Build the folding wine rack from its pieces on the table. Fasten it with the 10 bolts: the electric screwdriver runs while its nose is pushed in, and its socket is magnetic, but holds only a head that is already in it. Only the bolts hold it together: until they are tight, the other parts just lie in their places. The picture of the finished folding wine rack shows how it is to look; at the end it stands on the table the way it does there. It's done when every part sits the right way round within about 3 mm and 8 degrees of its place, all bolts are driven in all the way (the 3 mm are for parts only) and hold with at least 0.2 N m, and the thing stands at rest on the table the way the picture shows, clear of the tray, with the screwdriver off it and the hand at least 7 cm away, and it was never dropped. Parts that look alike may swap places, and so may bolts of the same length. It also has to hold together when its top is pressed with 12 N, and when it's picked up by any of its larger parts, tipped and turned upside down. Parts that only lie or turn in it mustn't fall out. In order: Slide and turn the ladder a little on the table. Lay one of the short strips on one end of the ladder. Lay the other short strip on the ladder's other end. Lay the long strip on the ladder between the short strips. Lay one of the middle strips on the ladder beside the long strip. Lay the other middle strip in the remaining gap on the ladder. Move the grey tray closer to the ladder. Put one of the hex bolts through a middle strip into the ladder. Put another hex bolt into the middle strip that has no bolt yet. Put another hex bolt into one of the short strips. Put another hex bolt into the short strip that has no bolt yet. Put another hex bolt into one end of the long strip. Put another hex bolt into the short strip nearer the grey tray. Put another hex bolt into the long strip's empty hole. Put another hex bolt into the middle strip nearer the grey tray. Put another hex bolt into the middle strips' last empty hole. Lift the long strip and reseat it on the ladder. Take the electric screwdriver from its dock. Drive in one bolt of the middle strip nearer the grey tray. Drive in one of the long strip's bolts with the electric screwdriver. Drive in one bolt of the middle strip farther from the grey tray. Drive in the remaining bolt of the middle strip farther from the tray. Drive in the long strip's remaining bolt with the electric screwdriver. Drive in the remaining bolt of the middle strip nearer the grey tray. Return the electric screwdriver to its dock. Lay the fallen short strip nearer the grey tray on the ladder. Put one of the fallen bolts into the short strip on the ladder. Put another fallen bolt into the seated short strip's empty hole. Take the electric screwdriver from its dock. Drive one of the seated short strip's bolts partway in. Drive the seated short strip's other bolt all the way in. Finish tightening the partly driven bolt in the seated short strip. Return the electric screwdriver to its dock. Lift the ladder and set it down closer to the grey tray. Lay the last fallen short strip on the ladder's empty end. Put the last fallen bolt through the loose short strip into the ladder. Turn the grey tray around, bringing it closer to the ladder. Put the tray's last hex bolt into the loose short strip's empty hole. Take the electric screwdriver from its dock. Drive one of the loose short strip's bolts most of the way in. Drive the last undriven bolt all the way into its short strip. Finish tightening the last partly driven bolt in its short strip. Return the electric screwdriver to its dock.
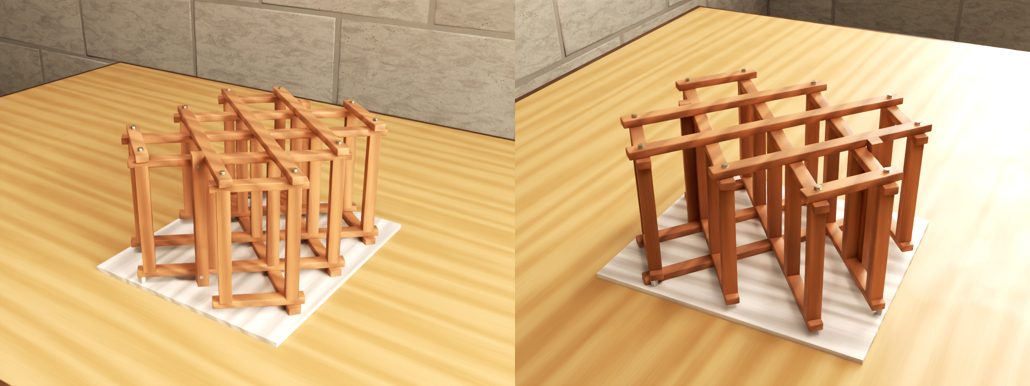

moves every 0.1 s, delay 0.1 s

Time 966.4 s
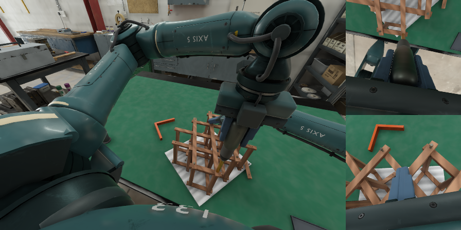C541 R539595350455569556576498565000e598544255 L532558296500600499592499462034e473518340 E537540

hold
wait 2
Le507520504
hold
hold
L501502501
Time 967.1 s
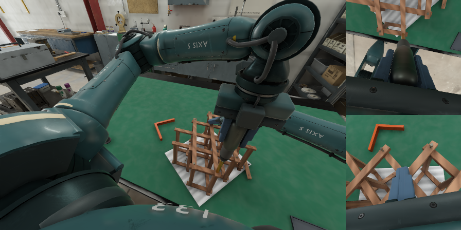C541 R539596350455569556576498565000e598544255 L532559296500600499592499462034e475523341 E537540

L501500501e497494499
L501498501
L500497501e495490498
L500495500
L500493500
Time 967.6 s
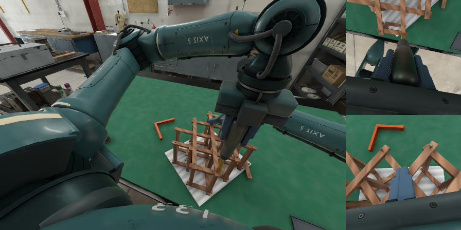C541 R539595350455569556576498565000e598544255 L532557296500600498592499461034e474520340 E537540

L501490500e499491498
L501491501
L500494501e497491498
L500497501
hold
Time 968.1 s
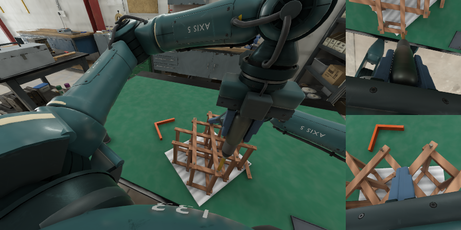C541 R539595350455569556576498565000e598544255 L532553295500600498592499461034e473516339 E537540

hold
hold
L500500501
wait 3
R501509499 L500499501
R501507499 L500498501
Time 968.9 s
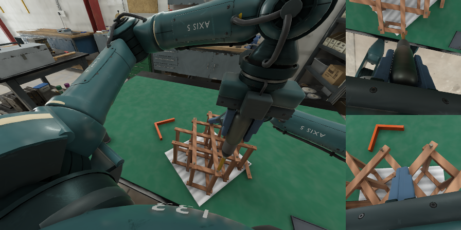C541 R539595350455569556576498565000e598544255 L532553296500600498592499461034e472515339 E537540

R501504499 L498496502
R501499499 L492494503
R499493498 L484493505
R496488497 L475495506
R490487494500498500500 L470497507500499500500
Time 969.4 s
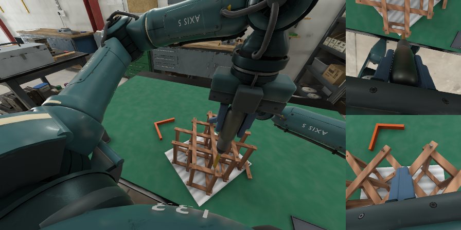C541 R539593349455571555576498565000e597542254 L527551297501600498592499462034e469515339 E537540

R482491489500495500500 L469499507501499500500e466496502
R474496484500492500500 L474499506e468492499
R469499480500491500500 L483499504
R469501480500491500500 L492500502
R473504483500493500500 L498499501
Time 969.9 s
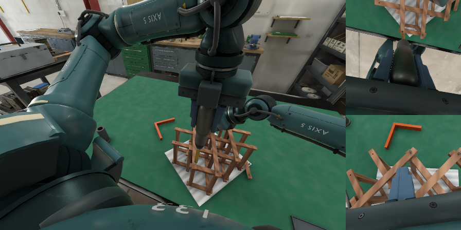C541 R529590343450571550569498572000e597539255 L515551300501600499593499462034e454514340 E537540

R479507487500495500500
R488510492 L500499500
R495511497499499501500
R499511499
R500509500500500500500
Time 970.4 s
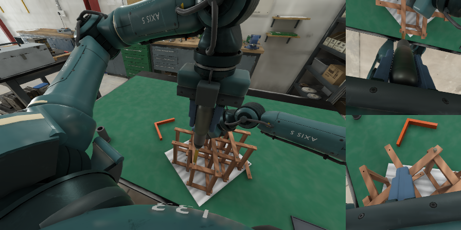C541 R519595337446571546564499577000e596541256 L514551300501600499593499462034e453514340 E537540

R500507500
R500508500
R500509500
R500510500e498500501
hold
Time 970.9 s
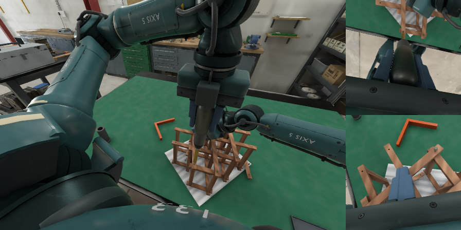C541 R519595337446570547564498577000e596542256 L514551300501600499593499462034e453514340 E537540

hold
hold
hold
hold
hold
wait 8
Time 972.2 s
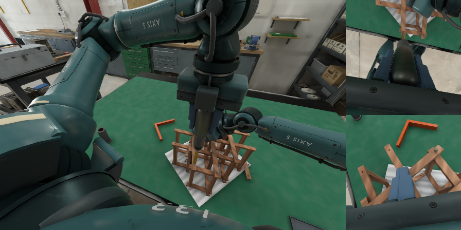C541 R519597338445569547564498577000e596544256 L514553300501600499593499462034e453515341 E537540

hold
hold
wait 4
L500502502
L501505503
L501507504
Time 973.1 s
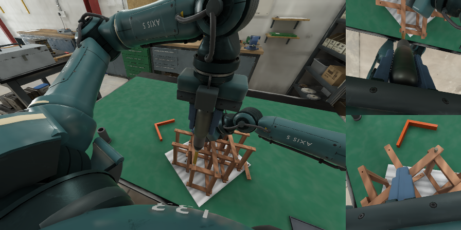C541 R519597338445569547564498577000e596544256 L514553300501600499593499462034e453515341 E537540

L501508504
L500507503
L500506502
L500505501
L500505501
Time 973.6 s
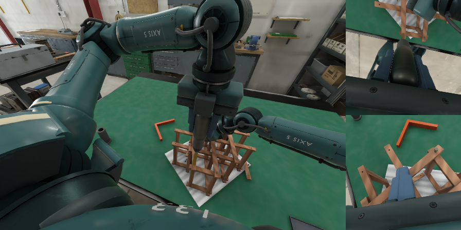C541 R519597338445569547564498577000e596544256 L514557302501600499593499462034e452517341 E537540

L500505501
hold
hold
hold
L500503501
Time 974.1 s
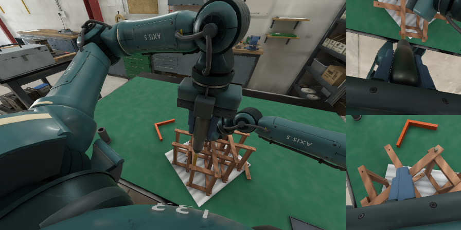C541 R519597338445569547564498577000e596544256 L515558302501600499593499462034e452518342 E537540

L500504501
hold
hold
hold
hold
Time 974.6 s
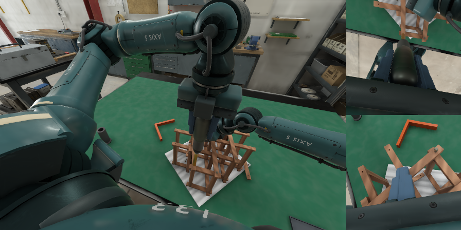C541 R519597338445569547564498577000e596544257 L515558302501600499593499462034e452518342 E537540

L500504501
hold
hold
hold
hold
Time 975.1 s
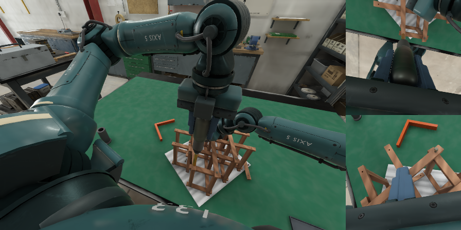C541 R519597338445569547564498577000e596544257 L515559302501600499593499462034e452518342 E537540

hold
hold
L501504501
hold
hold
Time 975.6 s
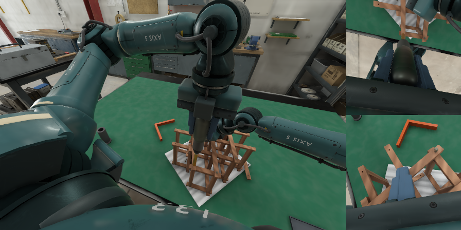C541 R519597338445569547564498577000e596544256 L515559302501600499593499462034e453518342 E537540

L500503501
hold
hold
Le512531507
hold
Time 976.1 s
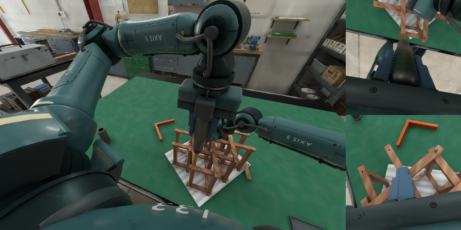C541 R519597338445569547564498577000e596544256 L515559302500600499593499462034e453518342 E537540

hold
L500503502
L500504501
hold
hold
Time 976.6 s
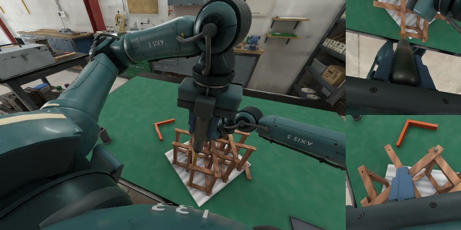C540 R519597338445569547564498577000e596543256 L515558302501600499593499462034e456525344 E537540

hold
L500504501
hold
hold
hold
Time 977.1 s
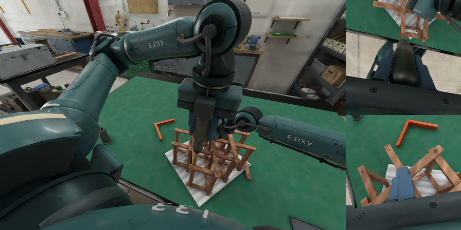C541 R519597338445569547564498577000e596543256 L515559302501600499593499462034e456525343 E537540

hold
L501504501
hold
hold
L500504502
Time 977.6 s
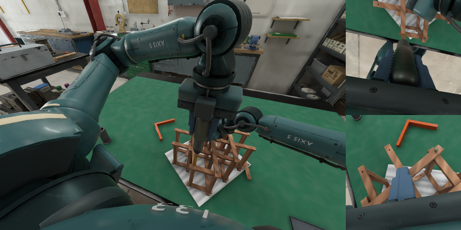C541 R519597338445569547564498577000e596543256 L515559302500600499593499462034e456525343 E537540

hold
hold
hold
L500504501
hold
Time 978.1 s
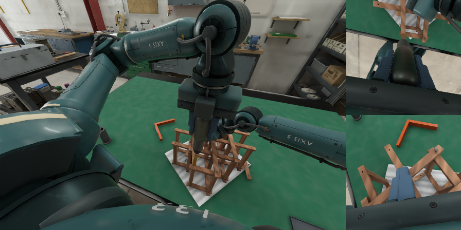C541 R519597338445569547564498577000e596543256 L515559302501600499593499462034e456526344 E537540

hold
hold
L500504501
hold
hold
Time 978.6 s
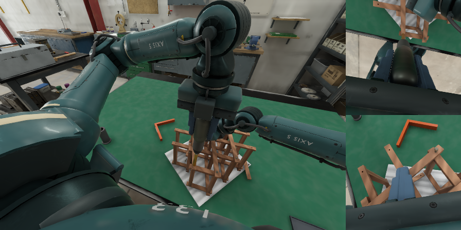C541 R519597338445569547564498577000e596543256 L515559302501600499593499462034e456526344 E537540

L501504501
hold
hold
L500504502
hold
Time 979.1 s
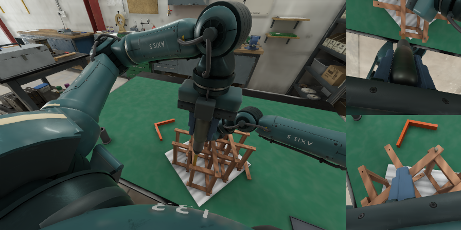C541 R519597338445569547564498577000e596543256 L515559302500600499593499462034e456526344 E537540

L500504501
hold
hold
hold
L500504501
